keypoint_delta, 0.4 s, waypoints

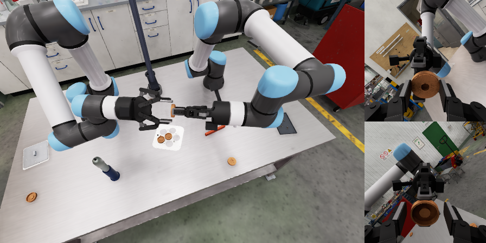R -67 403 329, 99 0 -11, -8 70 -71, 55. L -21 410 333, -100 0 10, 7 71 70, 42. Camera 829, -3 81 58, 100 4 0

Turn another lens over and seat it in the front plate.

R503500501498515484502484516 L500500500499491492501508508
